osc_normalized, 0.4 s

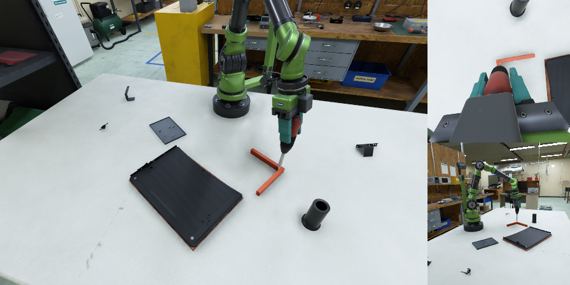R 401 -66 172, 22 7 -97, 26 -97 -1, 41. Camera 678 -441 542, -65 33 -69, 47 88 -2

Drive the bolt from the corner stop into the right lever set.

[0.001, 0.000, -0.023, 0.000, 0.000, 0.000, 0.35]
